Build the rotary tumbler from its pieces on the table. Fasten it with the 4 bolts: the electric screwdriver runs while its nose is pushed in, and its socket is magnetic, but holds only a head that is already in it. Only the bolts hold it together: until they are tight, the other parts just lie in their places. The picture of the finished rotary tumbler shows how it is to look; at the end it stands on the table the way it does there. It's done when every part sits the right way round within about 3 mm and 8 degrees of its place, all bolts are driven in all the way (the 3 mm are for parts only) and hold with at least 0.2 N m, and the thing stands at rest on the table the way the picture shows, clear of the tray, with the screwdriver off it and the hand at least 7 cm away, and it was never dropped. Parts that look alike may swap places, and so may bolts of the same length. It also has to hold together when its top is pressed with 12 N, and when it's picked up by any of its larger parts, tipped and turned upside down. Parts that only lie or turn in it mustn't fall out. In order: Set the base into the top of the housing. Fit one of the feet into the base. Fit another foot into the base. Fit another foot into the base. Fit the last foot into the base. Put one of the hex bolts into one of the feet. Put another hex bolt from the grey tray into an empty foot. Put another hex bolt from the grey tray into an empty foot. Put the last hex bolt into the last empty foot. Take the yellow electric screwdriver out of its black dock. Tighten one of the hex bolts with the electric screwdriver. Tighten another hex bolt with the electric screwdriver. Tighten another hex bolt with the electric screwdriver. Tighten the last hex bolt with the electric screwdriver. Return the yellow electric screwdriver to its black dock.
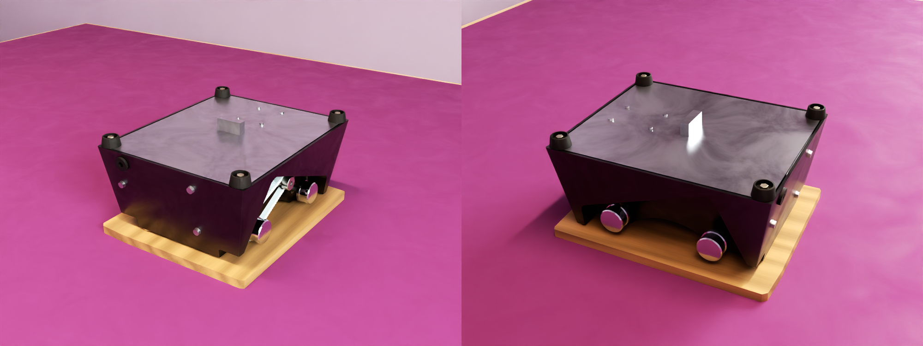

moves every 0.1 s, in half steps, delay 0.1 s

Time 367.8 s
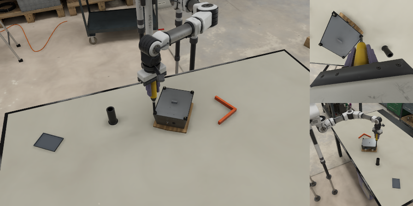C546 R491687443501600500421500439030e552635509

hold
hold
hold
hold
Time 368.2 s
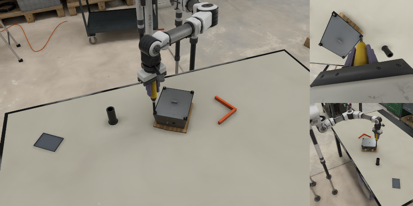C546 R491687443501600500421500439030e552635509

hold
hold
hold
hold
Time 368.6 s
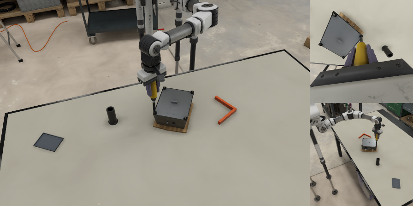C546 R491687443501600500421500439030e552635509

hold
hold
R503502500
R504502499
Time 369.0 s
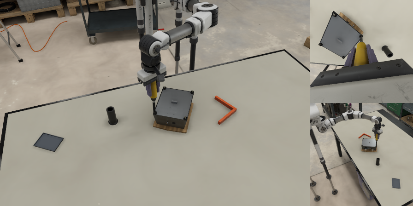C546 R491687443501600500421500439030e552635509

R504500499
R504498499
R503500500
hold
